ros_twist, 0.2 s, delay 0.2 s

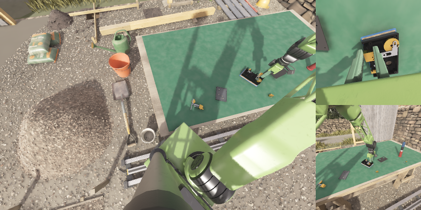R 908 39 40, 0 0 -100, -100 -1 0, 24. Base. Camera -21 235 713, 25 26 -93, 72 -69 0

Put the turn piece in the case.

twist: {linear: {x: 0.011, y: 0.015, z: -0.001}, angular: {x: -0.05, y: 0.04, z: 0.02}}
gripper: {position: 0.014}
cmd_vel: {linear: {x: 0.000, y: 0.000}, angular: {z: 0.00}}
